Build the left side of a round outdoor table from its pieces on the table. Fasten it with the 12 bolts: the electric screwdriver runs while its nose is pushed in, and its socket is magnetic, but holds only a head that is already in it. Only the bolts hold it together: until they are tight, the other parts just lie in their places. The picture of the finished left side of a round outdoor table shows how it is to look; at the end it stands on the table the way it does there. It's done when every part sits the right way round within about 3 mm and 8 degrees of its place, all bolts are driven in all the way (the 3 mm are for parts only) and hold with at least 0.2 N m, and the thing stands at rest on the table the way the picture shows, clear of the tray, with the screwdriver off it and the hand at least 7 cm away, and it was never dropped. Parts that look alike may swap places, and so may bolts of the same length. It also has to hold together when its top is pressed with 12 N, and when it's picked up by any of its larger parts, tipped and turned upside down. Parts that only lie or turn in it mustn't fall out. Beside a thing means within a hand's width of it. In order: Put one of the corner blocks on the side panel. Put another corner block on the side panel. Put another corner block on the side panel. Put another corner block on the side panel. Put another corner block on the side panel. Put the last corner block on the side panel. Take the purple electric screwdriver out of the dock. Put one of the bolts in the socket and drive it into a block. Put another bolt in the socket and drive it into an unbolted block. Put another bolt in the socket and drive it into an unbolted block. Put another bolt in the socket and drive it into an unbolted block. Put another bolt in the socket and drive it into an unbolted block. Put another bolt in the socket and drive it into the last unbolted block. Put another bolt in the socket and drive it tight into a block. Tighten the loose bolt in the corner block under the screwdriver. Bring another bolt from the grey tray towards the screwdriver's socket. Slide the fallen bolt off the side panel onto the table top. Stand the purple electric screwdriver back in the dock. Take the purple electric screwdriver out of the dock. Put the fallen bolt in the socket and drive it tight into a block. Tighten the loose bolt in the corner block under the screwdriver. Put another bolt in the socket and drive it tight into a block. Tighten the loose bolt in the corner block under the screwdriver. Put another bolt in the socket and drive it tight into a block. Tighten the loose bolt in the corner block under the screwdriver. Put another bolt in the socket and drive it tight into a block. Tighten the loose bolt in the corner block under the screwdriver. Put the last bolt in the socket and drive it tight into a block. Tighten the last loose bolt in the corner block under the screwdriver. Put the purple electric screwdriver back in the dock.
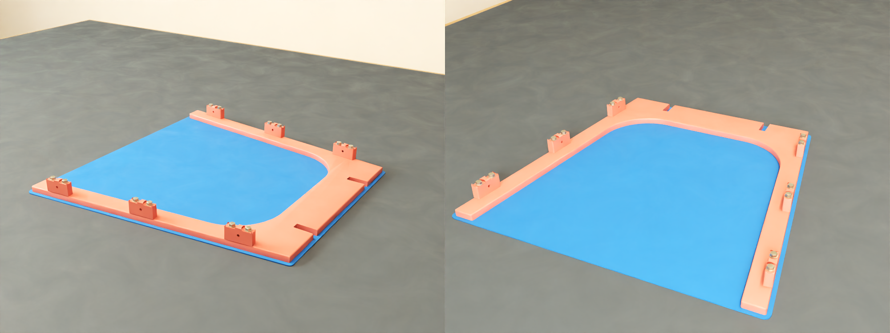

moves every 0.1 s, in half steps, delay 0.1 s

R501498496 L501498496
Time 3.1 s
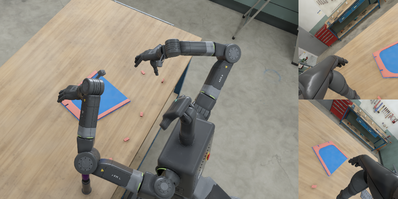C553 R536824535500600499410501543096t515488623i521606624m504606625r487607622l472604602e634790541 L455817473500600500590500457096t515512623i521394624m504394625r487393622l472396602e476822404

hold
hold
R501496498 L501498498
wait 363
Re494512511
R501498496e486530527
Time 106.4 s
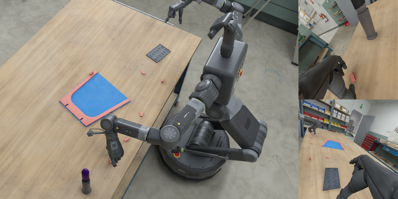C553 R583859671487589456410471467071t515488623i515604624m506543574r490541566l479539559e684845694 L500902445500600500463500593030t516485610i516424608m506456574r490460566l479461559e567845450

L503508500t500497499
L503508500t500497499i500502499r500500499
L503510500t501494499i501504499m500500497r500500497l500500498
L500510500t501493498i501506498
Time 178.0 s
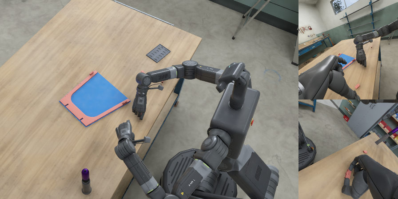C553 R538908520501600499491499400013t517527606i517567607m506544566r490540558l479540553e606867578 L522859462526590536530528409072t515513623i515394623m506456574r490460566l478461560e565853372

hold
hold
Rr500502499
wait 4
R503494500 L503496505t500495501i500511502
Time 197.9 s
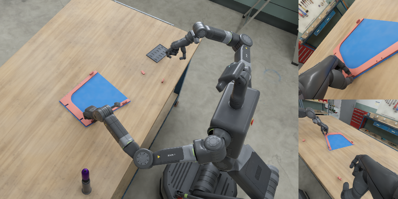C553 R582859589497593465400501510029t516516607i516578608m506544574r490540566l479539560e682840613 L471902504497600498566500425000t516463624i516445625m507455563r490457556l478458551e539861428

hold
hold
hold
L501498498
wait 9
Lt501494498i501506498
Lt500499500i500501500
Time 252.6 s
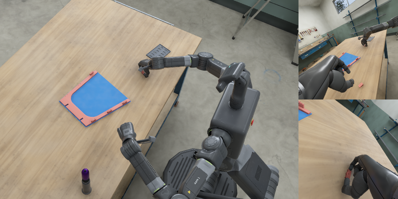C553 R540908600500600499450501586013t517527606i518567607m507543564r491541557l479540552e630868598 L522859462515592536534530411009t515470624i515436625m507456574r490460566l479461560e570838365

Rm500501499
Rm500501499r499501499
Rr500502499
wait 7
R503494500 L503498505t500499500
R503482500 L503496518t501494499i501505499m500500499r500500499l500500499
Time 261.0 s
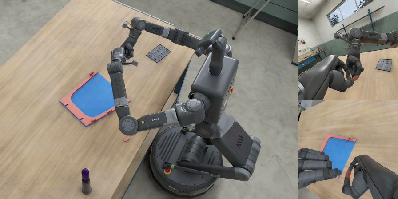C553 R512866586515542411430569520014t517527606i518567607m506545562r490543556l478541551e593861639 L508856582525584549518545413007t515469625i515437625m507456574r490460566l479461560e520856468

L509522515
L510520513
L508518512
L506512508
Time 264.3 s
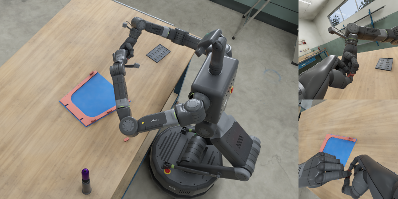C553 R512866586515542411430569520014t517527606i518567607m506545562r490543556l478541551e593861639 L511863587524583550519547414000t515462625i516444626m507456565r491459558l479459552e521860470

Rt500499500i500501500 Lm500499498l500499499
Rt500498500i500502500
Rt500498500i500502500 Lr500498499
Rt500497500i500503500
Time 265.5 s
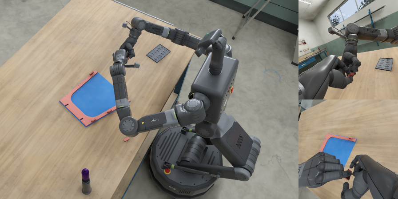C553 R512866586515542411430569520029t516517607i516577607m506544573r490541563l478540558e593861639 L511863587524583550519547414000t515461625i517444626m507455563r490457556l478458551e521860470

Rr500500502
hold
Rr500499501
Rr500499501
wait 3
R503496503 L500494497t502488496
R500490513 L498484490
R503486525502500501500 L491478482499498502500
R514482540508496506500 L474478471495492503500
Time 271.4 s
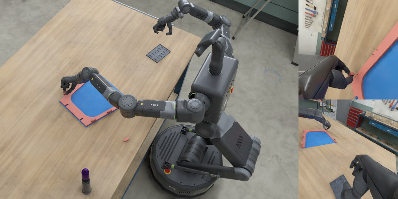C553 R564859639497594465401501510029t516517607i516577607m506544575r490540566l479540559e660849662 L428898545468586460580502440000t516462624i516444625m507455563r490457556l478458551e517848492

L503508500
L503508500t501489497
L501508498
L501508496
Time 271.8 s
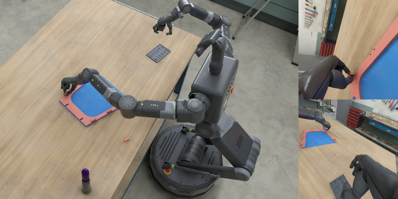C553 R564859639497594465401500510029t516517607i516577607m506544575r490540566l479540559e660849662 L429900545468586460580502440000t516462624i516444625m507455563r490457556l478458551e517849493

L503504497t501488496
L503502497
hold
L500500497
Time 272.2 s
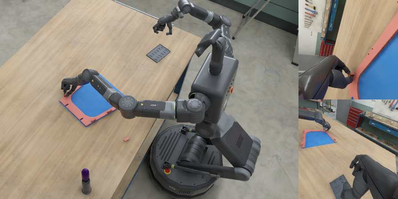C553 R564859639497594465401501510029t516517607i516577607m506544575r490540566l479540559e660849662 L429902545468586460580502440000t515462625i516444625m507455563r490457556l478458551e518850493

Lt501489496
L501500498
hold
hold
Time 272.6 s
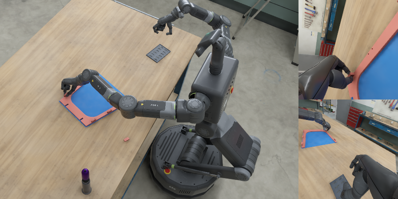C553 R564859639497594465401500510029t516517607i516577607m506544575r490540566l479540559e660849662 L429902545468586460580502440000t515462624i516444625m507455563r490457556l478458551e518850493

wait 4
Lt502489497
Lt501495498i501505498
Lt500501500i500499500
hold
Lt500502500i500499500
Lt501503500i500498500
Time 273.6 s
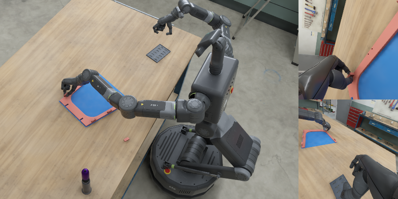C553 R564859639497594465401501510029t516517607i516577607m506544575r490540566l479540559e659849662 L429902545468586460580502440000t514463624i516442625m507455563r490457556l478458551e518850493

Lt501504500i500497500
Lt501508500i499494500m500500502r500501502l501502502
Lt501509500m500501507r500502506l501502506
Lt501509501i499497500m500501505r500501504l500501504
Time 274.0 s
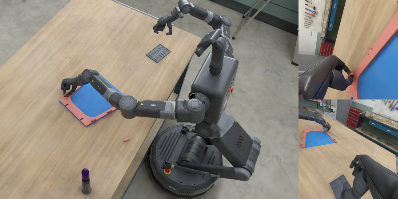C553 R564859639497594465401501510029t516517607i516577607m506544575r490540566l479540559e660849662 L429902545468586460580502440003t514465624i516439625m507455563r490457556l478459551e518850493

Lt502507501m499501507r500501503l500501503
Lm499500505r500502503l500500502
Lm499500505r500502504
Lm500500502l500500502
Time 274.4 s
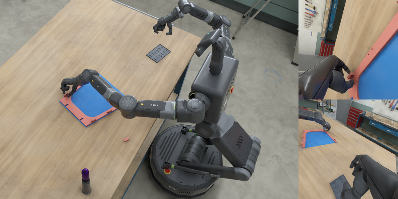C553 R564859639497594465401500510029t516517607i516577607m506544575r490540566l479540559e660849662 L429902545468586460580502440010t514472624i515436625m506457571r490459561l479461556e518850493

Lm500500502r500500502l500500502
Lt502502501
Lr500499501
Lr500499501l500500501
Lt502501501
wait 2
Lt502501500
hold
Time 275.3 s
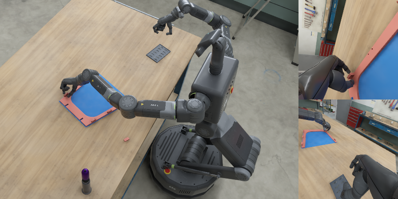C553 R564859639497594465401501510029t516517607i516577607m506544575r490540566l479540559e659849662 L429902545468586460580502440010t515471625i515436625m506457574r490460566l478461559e518850493

hold
hold
Lt503500500
hold
hold
hold
Lt503499500
hold
hold
hold
hold
hold
hold
hold
Lt503498500
hold
hold
hold
Lt502498500
hold
hold
hold
hold
hold
hold
hold
hold
Lt503497499
hold
hold
hold
hold
hold
hold
hold
Lt502497500
hold
hold
hold
hold
hold
hold
hold
hold
Lt502498499
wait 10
Lt503497500
hold
hold
hold
hold
hold
hold
hold
hold
Lt502497500
hold
hold
hold
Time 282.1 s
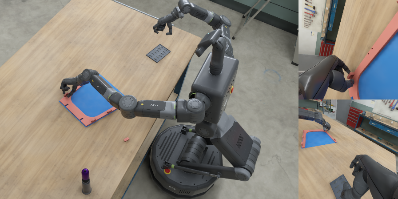C553 R564859639497594465400500510029t516517607i516577607m506544575r490540566l479540559e659849662 L429902545468586459580502441009t515470624i515436625m506457574r490460566l478461559e518850493

hold
Lt502498499
hold
hold
hold
hold
hold
hold
hold
hold
hold
hold
hold
hold
hold
hold
hold
hold
hold
hold
Lt503497500
hold
hold
hold
hold
hold
hold
hold
hold
Lt502498499
hold
hold
hold
hold
hold
hold
hold
hold
hold
hold
hold
hold
hold
hold
hold
hold
hold
Lt503497500
hold
hold
hold
hold
hold
hold
Lt502498500
hold
hold
hold
hold
hold
hold
hold
Lt502498499
hold
hold
hold
hold
hold
hold
hold
hold
hold
hold
hold
hold
hold
hold
Lt503498500
hold
hold
hold
hold
hold
hold
hold
hold
hold
hold
Lt502498500
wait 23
Lt502498499
hold
hold
hold
hold
hold
Lt502498500
hold
hold
hold
hold
hold
hold
hold
hold
hold
hold
hold
hold
hold
hold
hold
Lt503498500
hold
hold
hold
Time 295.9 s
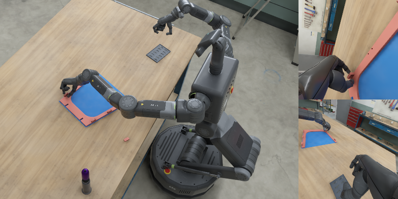C553 R564859639497594465401500510029t516517607i516577607m506544575r490540566l479540559e659849662 L429902545468586459580502440009t515470625i515436625m506457574r490460566l478461559e518850493

hold
hold
hold
hold
Lt502498500
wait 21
Lt502499499
hold
hold
hold
Lt502498500
hold
hold
hold
hold
hold
hold
hold
hold
hold
hold
hold
hold
hold
hold
hold
Lt503498500
hold
hold
hold
hold
R501498498500498503500 L500496497
R503498497498494506500 L500482497
R503498497497488510500 L504468493503498500500t502498500
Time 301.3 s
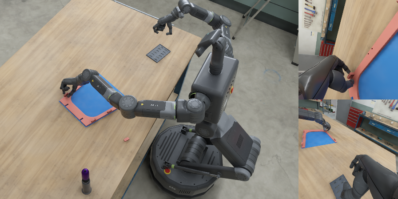C553 R564859639497594465400500510029t516517607i516577607m506544575r490540566l479540559e660849662 L429902545468586459580502440009t515470624i515436625m506457574r490460566l478461559e518850493

R503498497497480516500 L514454480504492501500t499500501
R503498497498472522500 L530454463507482501500t498501500
R501498496496464527500 L551466441514472499500
R501498496493460531500 L568482423518464500500
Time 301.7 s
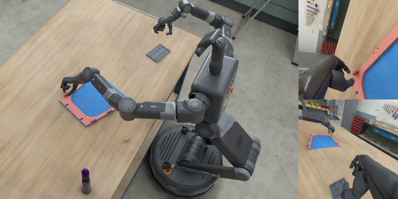C553 R564859638492592462401490497029t516517607i516577607m506544575r490540566l479540559e663849662 L431895542470586460583504445008t516469625i515436625m506457574r490460566l478461559e517848487

R500498497494464529500e502520494 L574494416520458498500t499501500e510504402
R498498499495470525500 L575496414520456498500
R500498500498476519500 L575494414520456498500
R501500498497482513500 L575494411520458498500
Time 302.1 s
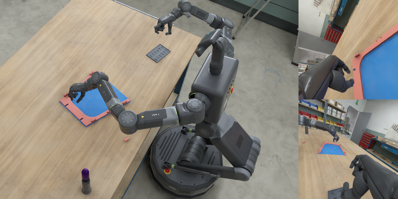C553 R563859638484588456408471474029t516517607i516577607m506544575r490540566l479540559e664853661 L445892527480591465595509469009t515470624i515436625m506456574r490460566l478461560e518848467

R501498498498490509500 L575492411518458497500
R501498498499494504500 L575492411519458495500e530494422
L575494414521458496500
L575494414520458498500
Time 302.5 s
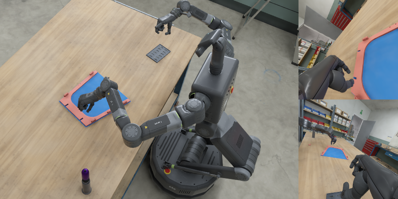C553 R563859638482586453413464467029t516517607i516577607m506544575r490540566l479540559e663856660 L460891510489596474599511498009t515470624i515436625m506456574r490460566l478461560e524849450

L578496417518458497500
L578496414518456497500
R501496498 L578496411518458497500
L575494411520458498500
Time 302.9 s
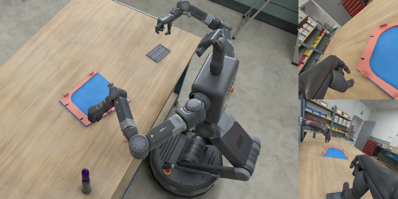C553 R563859638482586453413464466029t516517607i516577607m506544575r490540566l479540559e663856660 L476890494496599485596509528009t515470624i515436625m506456574r490460566l478461560e532848435

L568494423518464497500
L555496439514470496500
L542498454510478498500
L532500467507484498500
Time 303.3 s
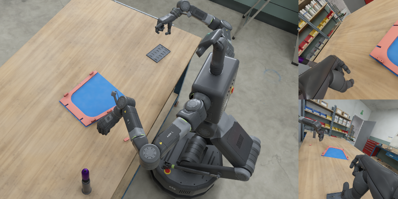C553 R563858638482586453413464466029t516517607i516577607m506544575r490540566l479540559e663856660 L488890481499600495587504549009t515470624i515436625m506456574r490460566l478461560e544843421

L521498478504488498500
L511498486
L506498492503496500500
L504498495
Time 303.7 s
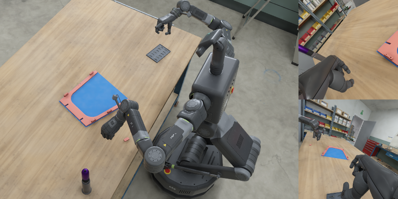C553 R563858638482586453413464466029t516517607i516577607m506544575r490540566l479540559e663856660 L494890474500600499581501558009t515470624i515436625m506456574r490460566l478461560e548840418

hold
hold
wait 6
B498498500
B488492500
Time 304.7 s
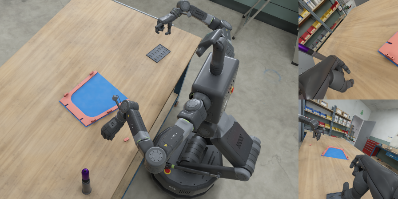C553 R563858638482587453413464466029t516517607i516577607m506544575r490540566l479540559e663856660 L494889474500600500581500559009t515470624i515436625m506456574r490460566l478461560e549840417

B475484500
R513496500 B465477500
R514496501500500503500 B463475500
B467478500
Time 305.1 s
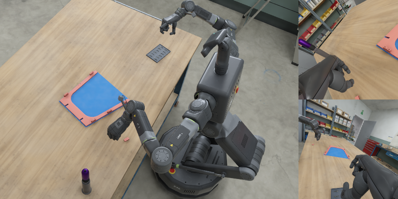C553 R574858639483587453413464466029t516517607i516577607m506544575r490540566l479540559e674855661 L505890475500600501581500559009t515470624i515436625m506456574r490460566l478461560e560840418

B479485500
hold
hold
hold
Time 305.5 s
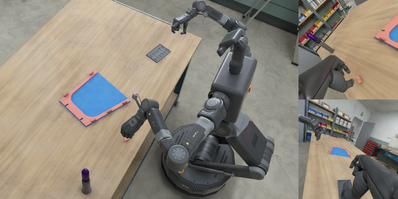C553 R588858641481586453413463466029t516517607i516577607m506544575r490540566l479540559e685856663 L518889477499600500581501559009t515470624i515436625m506456574r490460566l478461560e571840420

hold
hold
hold
hold
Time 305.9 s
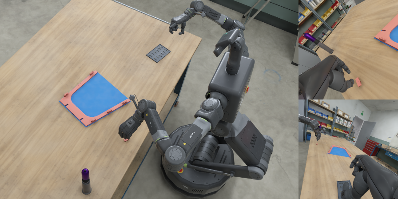C553 R585858641482586453413464466029t516517607i516577607m506544575r490540566l479540559e685856663 L516890477500600500581500559009t515470624i515436625m506456574r490460566l478461560e571840420

hold
hold
hold
hold
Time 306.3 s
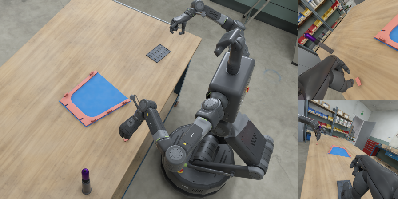C553 R586858641482586453413464466029t516517607i516577607m506544575r490540566l479540559e685856663 L516889477500600500581500559009t515470624i515436625m506456574r490460566l478461560e571840420

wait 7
Lt500502501i500497501
Lt500513502i499485502
Lt499527501i499472501
Lt500534499i500468499
Lt500530497i500472496
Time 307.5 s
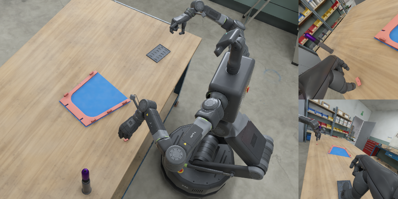C553 R586858641482586453413464466029t516517607i516577607m506544575r490540566l479540559e685856663 L516889477500600500581500559027t515482626i515422628m506456574r490460566l478461560e571840420

Lt501519497
hold
hold
Li501499500
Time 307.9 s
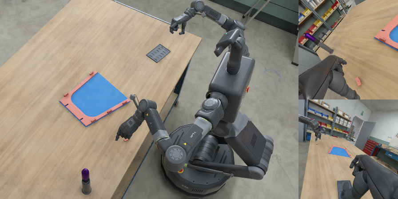C553 R586858641482586453413464466029t516517607i516577607m506544575r490540566l479540559e685856663 L516889477500600500581500559070t515511623i515395624m506456574r490460566l478461560e571840420

hold
Rt500500501i499501502
Rt502496507i499506509
Rt504488515i498516516
Rt500478515i500520514
Rt496477510i500520507
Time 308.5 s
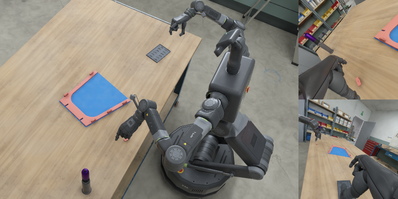C553 R586858641482586453413464466042t518509618i514589621m506544575r490540566l479540559e685856663 L516889477500600500581500559072t516512623i516394624m506456574r490460566l478461560e571840420

Rt497483502
Rt499492500i500506499
Rt500496499
hold
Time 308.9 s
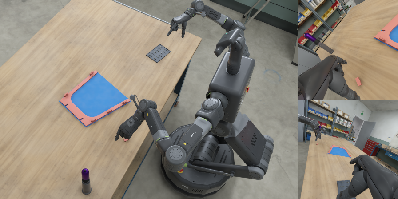C553 R586858641482586453413464466070t515489623i515605624m506544575r490540566l479540559e685856663 L516889477500600500581500559072t516512623i516394624m506456574r490460566l478461560e571840420

hold
L501500498t500493501i500503501
L503508500t499487502i499508502
L504520501t500485500i500511501
L507536501t500487496i500512501
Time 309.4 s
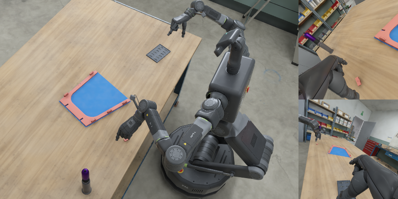C553 R586858641482586453413464466071t515487623i515603625m506544575r490540566l479540559e685856663 L516891477500600500581500559060t515503625i515399625m506456574r490460566l478461560e571840420

L508546499t500490490i500511494
L507544501t501488484i500512488
L507536501t501491486i501512483
L506522502t501490491i501510487
